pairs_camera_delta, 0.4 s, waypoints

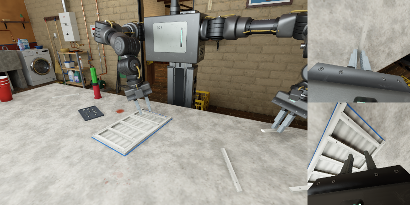R -40 34 747, 29 88 37, 93 -34 9, 34. L 446 89 584, -26 88 40, -38 -47 79, 11. Base. Camera 388, -3 -92 -40

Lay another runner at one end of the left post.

R: position x=+8 y=-14 z=-5 rotation rx=+15.5 ry=+39.4 rz=+0.5 | L: position x=-98 y=-32 z=+32 rotation rx=+7.8 ry=-19.5 rz=+10.6 grip=-11 | base forward=+0 left=+0 turn_left=+0.0
